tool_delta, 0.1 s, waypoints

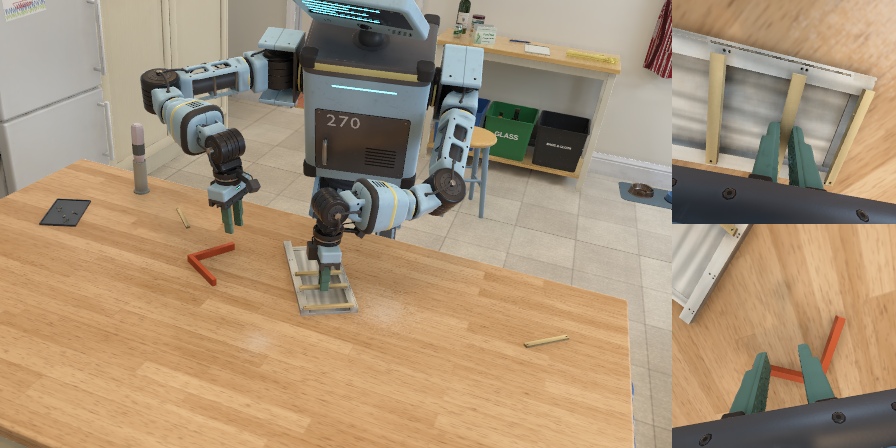R -186 773 1354, 10 100 2, -44 6 -89, 30. L 43 869 1266, 0 100 0, 20 0 -98, 11. Base. Camera 1665, 4 48 87, 100 -8 0

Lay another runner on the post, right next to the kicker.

R501500500500501500500 L500499508500500500489 B500500500
